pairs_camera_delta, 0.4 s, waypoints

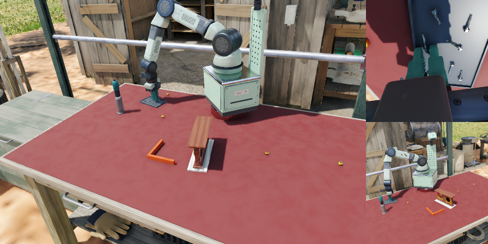R -170 -150 1767, 11 77 63, -49 60 -64, 10. Camera 760, -7 -86 -50

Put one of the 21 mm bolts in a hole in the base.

position x=+1 y=-1 z=-1 grip=-10
